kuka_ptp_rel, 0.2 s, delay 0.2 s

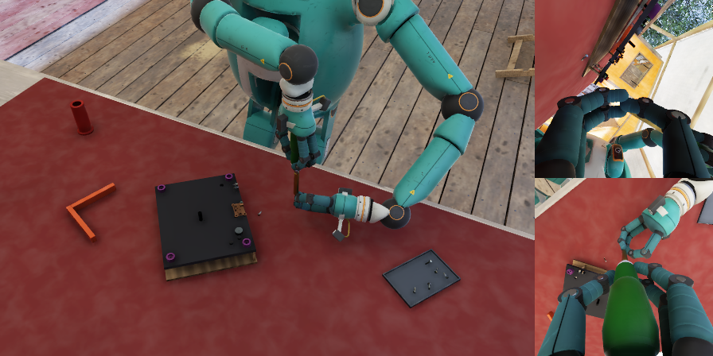R joints 109 -7 -67 40 89 -93 5, 436 215 222, -2 1 -100, 44 90 0, 17, tips 0 -17 145, 12 21 146, -12 13 146. L joints 29 62 -49 79 -4 60 -90, 434 217 93, 26 -97 0, 57 16 80, 0, tips 0 4 128, 12 -3 130, -12 -3 130. Torso joints 475. Base. Camera 1147 494 918, -64 -31 -70, -44 90 1

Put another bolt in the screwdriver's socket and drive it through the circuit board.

R: PTP_REL {A1 0.44, A2 -0.47, A3 -0.07, A4 -1.30, A5 0.59, A6 0.18, A7 -22.56}
R: GRIP(2.2)
L: PTP_REL {A1 -0.05, A2 0.16, A3 0.13, A4 0.18, A5 0.07, A6 0.02, A7 -0.05}
